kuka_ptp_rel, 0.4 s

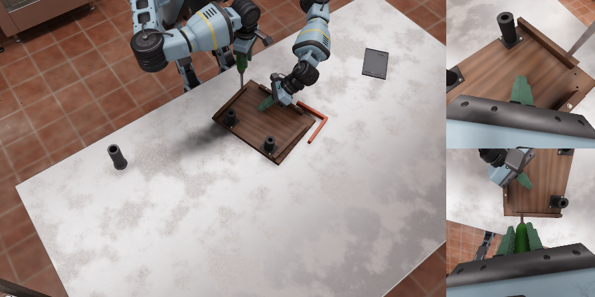R joints 121 32 -84 117 -90 93 -125, 440 -94 957, 8 3 -100, 50 -87 1, 26. L joints 100 7 -91 58 -59 59 -95, 543 -90 793, -24 -66 -71, -81 54 -23, 0. Torso joints 387. Base. Camera 1117 -696 1961, -39 29 -88, 59 81 1

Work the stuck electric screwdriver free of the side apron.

R: PTP_REL {A1 0.01, A2 0.23, A3 0.03, A4 0.02, A5 -0.39, A6 -0.11, A7 -0.18}
R: GRIP(0.0)
L: PTP_REL {A1 0.04, A2 -0.05, A3 0.12, A4 -0.17, A5 -0.02, A6 0.17, A7 -0.03}
L: GRIP(0.2)
